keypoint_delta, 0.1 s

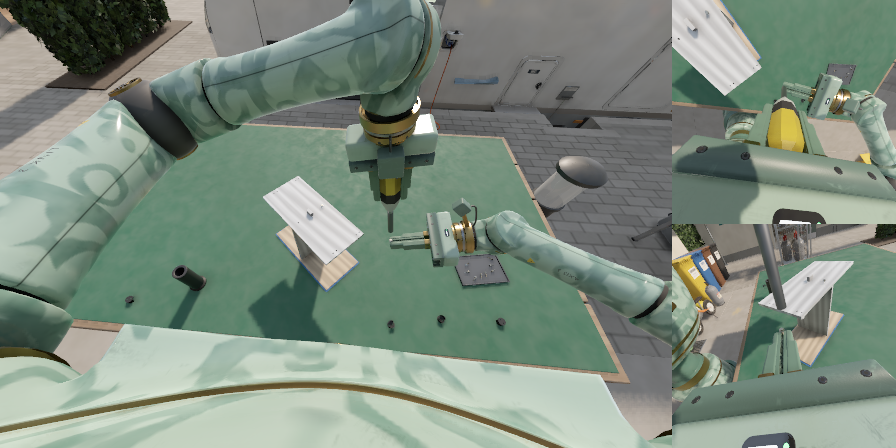R 136 454 245, -94 33 8, 9 0 100, 2. L 92 289 254, 21 98 0, 98 -21 -8, 33. Base. Head 5 57. Camera 675, 0 84 55, 100 0 0

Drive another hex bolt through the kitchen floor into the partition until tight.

R500500500501500504500501495 L503511496469508504532494498
